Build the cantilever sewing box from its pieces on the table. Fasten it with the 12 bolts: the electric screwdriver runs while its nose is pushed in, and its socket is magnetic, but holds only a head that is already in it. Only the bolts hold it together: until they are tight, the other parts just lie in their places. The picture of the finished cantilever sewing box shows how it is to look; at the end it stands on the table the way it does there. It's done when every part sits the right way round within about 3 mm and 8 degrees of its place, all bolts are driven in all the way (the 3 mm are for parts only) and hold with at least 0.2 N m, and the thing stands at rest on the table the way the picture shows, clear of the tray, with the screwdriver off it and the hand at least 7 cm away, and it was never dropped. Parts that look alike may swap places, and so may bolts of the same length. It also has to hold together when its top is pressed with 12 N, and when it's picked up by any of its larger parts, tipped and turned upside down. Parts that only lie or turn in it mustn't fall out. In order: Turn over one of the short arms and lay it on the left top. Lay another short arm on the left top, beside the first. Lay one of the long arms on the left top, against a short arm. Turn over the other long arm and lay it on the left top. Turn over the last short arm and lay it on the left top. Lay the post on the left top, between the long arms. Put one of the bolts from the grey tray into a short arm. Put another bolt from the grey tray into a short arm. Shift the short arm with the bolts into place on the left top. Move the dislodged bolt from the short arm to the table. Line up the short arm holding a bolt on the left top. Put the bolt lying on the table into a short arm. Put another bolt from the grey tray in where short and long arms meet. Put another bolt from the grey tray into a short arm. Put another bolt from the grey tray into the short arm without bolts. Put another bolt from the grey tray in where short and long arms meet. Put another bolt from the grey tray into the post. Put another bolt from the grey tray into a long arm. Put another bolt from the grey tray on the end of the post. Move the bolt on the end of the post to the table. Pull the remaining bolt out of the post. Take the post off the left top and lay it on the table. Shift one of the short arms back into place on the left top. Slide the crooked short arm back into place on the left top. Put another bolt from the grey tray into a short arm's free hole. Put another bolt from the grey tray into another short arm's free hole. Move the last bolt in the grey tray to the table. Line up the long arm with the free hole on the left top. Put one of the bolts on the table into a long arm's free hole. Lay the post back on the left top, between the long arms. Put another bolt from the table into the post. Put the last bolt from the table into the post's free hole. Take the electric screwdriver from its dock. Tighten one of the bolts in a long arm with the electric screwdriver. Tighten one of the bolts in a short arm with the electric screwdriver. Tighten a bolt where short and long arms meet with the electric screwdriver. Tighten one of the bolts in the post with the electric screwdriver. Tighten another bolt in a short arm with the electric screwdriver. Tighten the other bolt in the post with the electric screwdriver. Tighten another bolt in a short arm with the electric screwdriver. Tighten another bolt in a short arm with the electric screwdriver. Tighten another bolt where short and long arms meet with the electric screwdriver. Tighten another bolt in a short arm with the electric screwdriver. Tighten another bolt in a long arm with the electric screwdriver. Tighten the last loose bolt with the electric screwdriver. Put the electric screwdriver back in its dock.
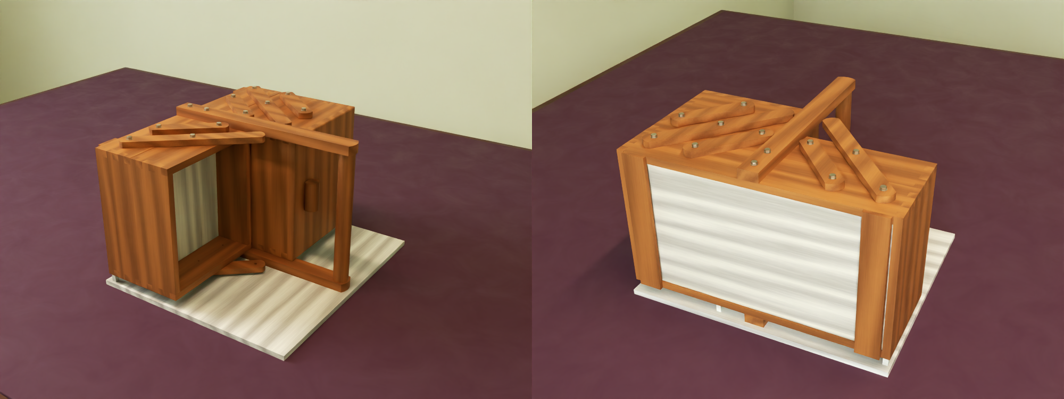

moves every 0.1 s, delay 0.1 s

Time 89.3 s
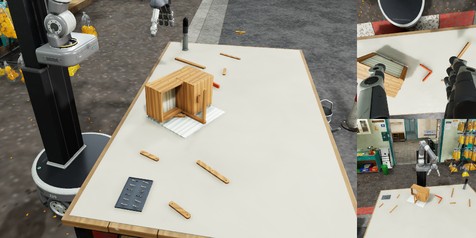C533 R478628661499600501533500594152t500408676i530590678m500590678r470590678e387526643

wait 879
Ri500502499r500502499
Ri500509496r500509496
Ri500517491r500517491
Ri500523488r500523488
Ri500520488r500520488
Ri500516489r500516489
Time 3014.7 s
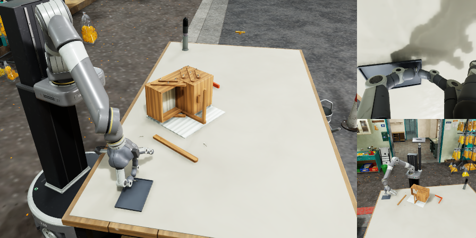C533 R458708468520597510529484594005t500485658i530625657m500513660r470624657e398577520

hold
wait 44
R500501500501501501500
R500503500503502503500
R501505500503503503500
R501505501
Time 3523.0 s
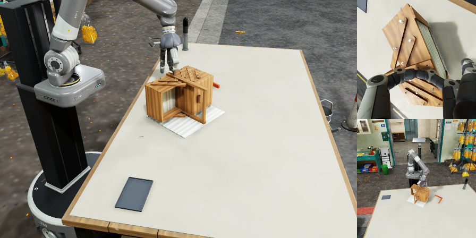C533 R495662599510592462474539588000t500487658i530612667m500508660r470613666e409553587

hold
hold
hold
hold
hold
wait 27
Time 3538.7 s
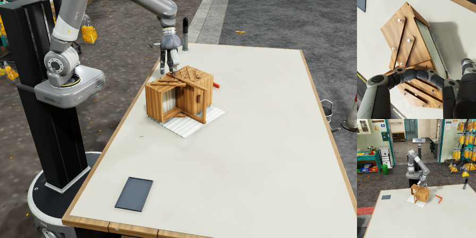C533 R495663598510592462474539588000t500487658i530612667m500508660r470613666e409554587

Rt500497500m500503500
Rt500498500i500504497m500504500r500504497
Ri500508494r500507494
Ri500509493r500509493
Ri500508494r500507494
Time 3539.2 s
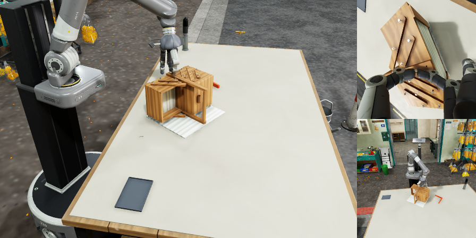C533 R495663598510592462474539588003t500485658i530616664m500511660r470616664e409554587

Ri500505495r500505496
Rr500502498
Ri500502498r500504496
Rr500503497
Rr500503497
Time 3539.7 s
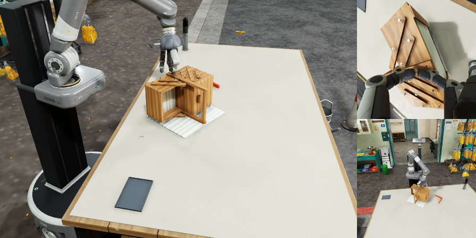C533 R495663598510592462474539588004t500485658i530623658m500512660r470622659e409554587

hold
Rr500504496
hold
hold
hold
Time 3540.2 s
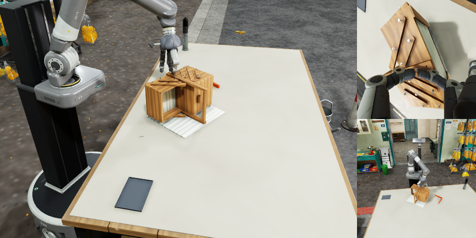C533 R495663598510592462474539588004t500485658i530624657m500512660r470622659e409554587

hold
hold
hold
hold
hold
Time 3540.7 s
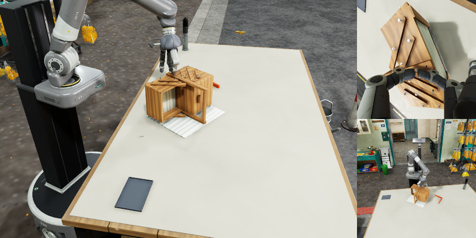C533 R495663598510592462474539588004t500485658i530624657m500512660r470622659e409554587

hold
hold
hold
hold
hold
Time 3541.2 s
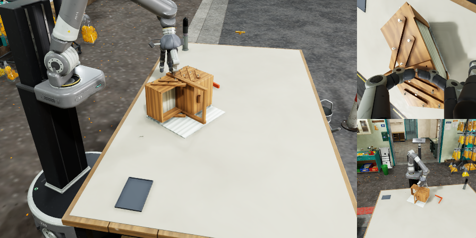C533 R495663598510592462474539588004t500485658i530624657m500512660r470622659e409554587

hold
hold
hold
hold
hold
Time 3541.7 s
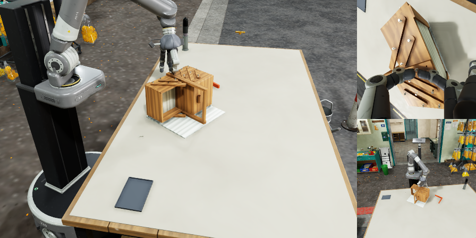C533 R495663598510592462474539588004t500485658i530624657m500512660r470622659e409554587

hold
hold
hold
hold
hold
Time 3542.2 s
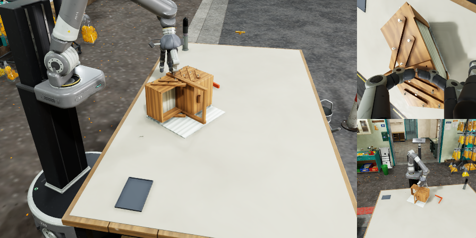C533 R495663598510592462474539588004t500485658i530624657m500512660r470622659e409554587

hold
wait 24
Rt500499500m500502500
R499499500
R499497501
R500495501t500499500
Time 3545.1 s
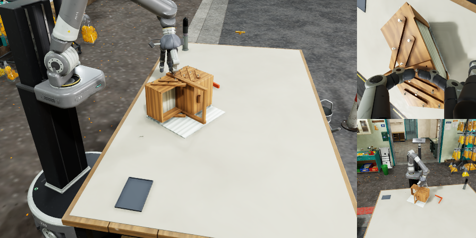C533 R495663599510592462474539588006t500485658i530624657m500513660r470622659e409554587

R500494501
R500493501
R500491500
R500493500
hold
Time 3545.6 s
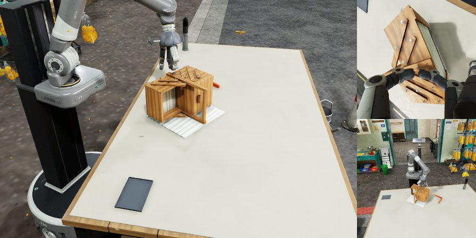C533 R495659599510592462474539588007t500484658i530624657m500514660r470622659e407553587

hold
hold
Re497501503
hold
hold
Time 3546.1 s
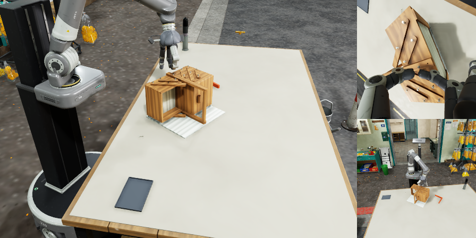C533 R495659599510592462474539588007t500484658i530624657m500514660r470622659e406553588

hold
hold
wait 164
R500496500
R500492500
R499486499
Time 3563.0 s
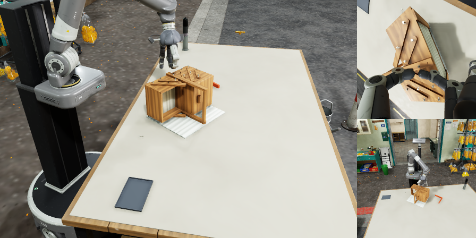C533 R495658599510592462474539588007t500484658i530624657m500514660r470622659e406553588

R497480496501500500500
R493478489503501499500t500501500m500499500
R489482479505502499500
R483490470508503499500
R477498463510503499500
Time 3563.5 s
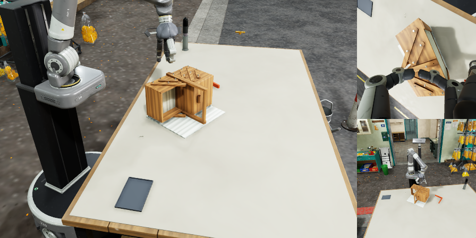C533 R491648592511594468476534591006t500484658i530624657m500513660r470622659e397550587

R473503458511503499500
R473506456512504499500
R474507455512504498500
R473507453511504498500
R473508454511503498500
